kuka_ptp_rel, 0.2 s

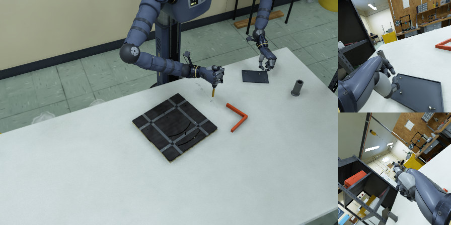R joints 57 60 -106 115 100 58 44, 500 -135 264, 42 90 13, 88 -44 18, 0, tips 54 100 78, 22 34 62, 5 30 59, -12 27 53, -27 39 71. L joints 43 61 -91 105 -41 -29 135, 503 202 46, 33 -42 -85, -93 2 -37, 0, tips 18 -36 106, 18 -59 108, 6 -44 74, -10 -40 66, -21 -39 59. Torso joints 737. Base. Camera 1246 -1119 1369, -49 41 -77, 64 77 0

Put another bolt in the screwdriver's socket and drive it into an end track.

R: PTP_REL {A1 0.13, A2 -3.10, A3 -0.02, A4 1.04, A5 -0.95, A6 -2.73, A7 -1.06}
L: PTP_REL {A1 0.33, A2 -1.07, A3 -2.21, A4 2.47, A5 6.14, A6 -9.12, A7 -0.76}
L: GRIP(0.0)
SET_torso({t1 2.1})
